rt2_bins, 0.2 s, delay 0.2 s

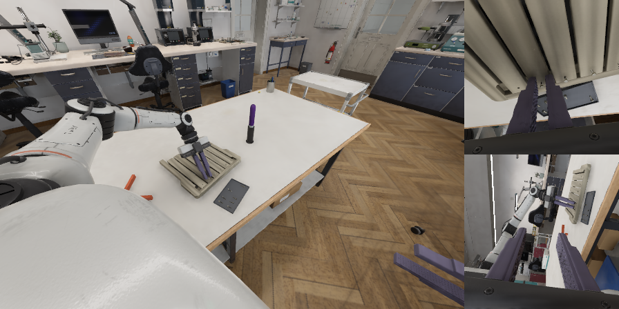R 433 -177 980, 0 100 0, 1 0 -100, 46. L 423 423 804, -11 -53 -84, 98 -20 0, 13. Base. Head 38 42. Camera 135 52 1344, 58 46 -67, 62 -78 0

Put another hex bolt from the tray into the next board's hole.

0 128 128 128 128 128 128 163 130 123 139 138 127 129 229 128 128 128 128 128
